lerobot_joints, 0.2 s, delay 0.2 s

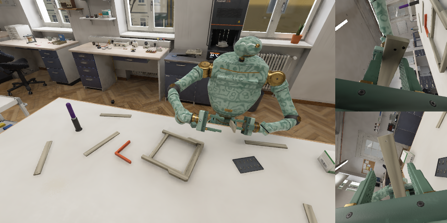R joints 82 37 -74 72 -34 67 -49, 605 -64 267, 0 100 0, 49 0 -87, 58. L joints 31 38 -44 114 142 -26 -22, 463 17 184, 30 -94 17, 50 0 -86, 33. Torso joints 247. Base. Camera 1315 -114 823, -77 -27 -58, -33 94 0
{"right_j1.pos": 82.3, "right_j2.pos": 36.6, "right_j3.pos": -74.3, "right_j4.pos": 71.8, "right_j5.pos": -33.6, "right_j6.pos": 66.8, "right_j7.pos": -49.5, "right_grip.pos": 53, "left_j1.pos": 30.9, "left_j2.pos": 37.9, "left_j3.pos": -43.8, "left_j4.pos": 114.1, "left_j5.pos": 141.5, "left_j6.pos": -26.4, "left_j7.pos": -22.1, "left_grip.pos": 30, "t1.pos": 246.7, "forward.pos": 0.0, "left.pos": 0.0, "turn_left.pos": 0.0}

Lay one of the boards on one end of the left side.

{"right_j1.pos": 82.3, "right_j2.pos": 36.6, "right_j3.pos": -74.3, "right_j4.pos": 71.9, "right_j5.pos": -33.6, "right_j6.pos": 66.6, "right_j7.pos": -49.4, "right_grip.pos": 53, "left_j1.pos": 30.6, "left_j2.pos": 37.8, "left_j3.pos": -43.4, "left_j4.pos": 114.0, "left_j5.pos": 141.7, "left_j6.pos": -26.7, "left_j7.pos": -22.4, "left_grip.pos": 0, "t1.pos": 246.7, "forward.pos": 18.0, "left.pos": -54.4, "turn_left.pos": 11.9}
